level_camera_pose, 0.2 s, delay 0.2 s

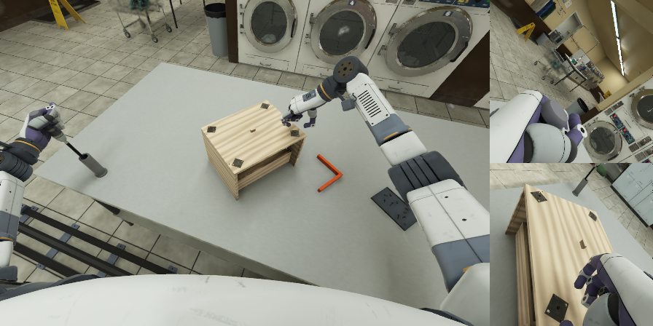R 180 490 505, -1 100 1, -100 -2 6, 27, tips 16 18 107, 16 76 107, 6 43 74, -10 41 66, -22 39 60. L -569 415 506, 67 -1 74, 74 1 -67, 0, tips 35 -65 101, 20 -38 68, 5 -37 68, -10 -32 64, -21 -32 63. Base. Camera 712, 0 81 58, 100 0 0
R545623376499600501400498506027t500500500i500500500m500500500r500500500l500500500 L358604376567499574574501433000t500500500i500500500m500500500r500500500l500500500 B500500500

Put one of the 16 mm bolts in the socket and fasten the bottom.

R545622376499600501400499506026r500500499 L358594376567500574574500433000t499494497i501491490m500492489r499490489l501492484
